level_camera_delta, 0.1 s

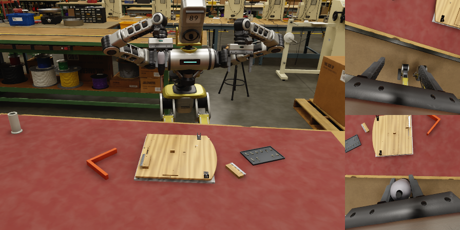R -50 337 1276, 4 90 -43, -99 0 -11, 33. L 326 371 1324, -1 98 -21, -100 0 6, 89. Base. Camera 628, 0 42 91, 100 0 0

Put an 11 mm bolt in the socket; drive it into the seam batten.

R487499505500503500491 L488500493500503500500 B513500497
